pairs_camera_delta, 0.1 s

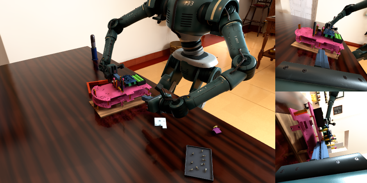R -96 -58 1176, 51 44 -74, 0 -86 -51, 3. L 33 31 989, -60 -16 78, 78 -32 54, 0. Base. Camera 634, 0 -86 -51

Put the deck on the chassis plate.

R: position x=+0 y=+2 z=+1 rotation rx=-0.6 ry=+0.2 rz=-0.3 grip=-3 | L: position x=+0 y=+0 z=+0 | base forward=+0 left=+0 turn_left=+0.0
